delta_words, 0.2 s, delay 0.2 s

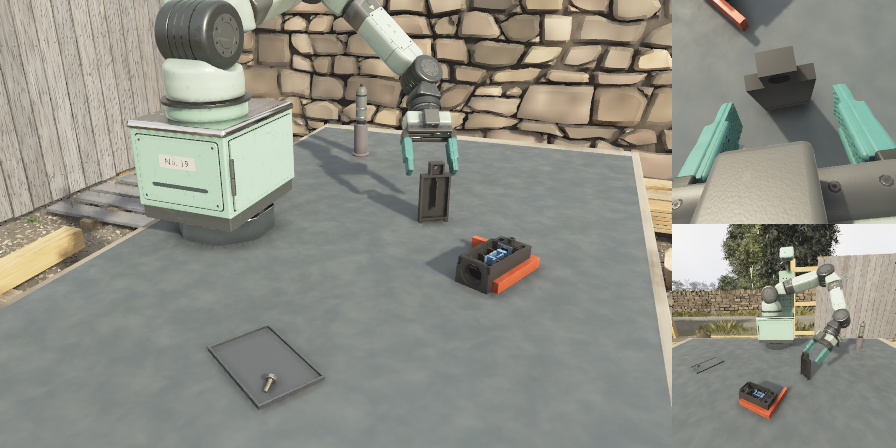R 195 371 1144, 4 72 -70, -99 -4 -10, 82. Camera 476, 0 40 92, 100 1 0

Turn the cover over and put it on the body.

R down 14 near 8 tipnear 3 ccw 2 tipright 3
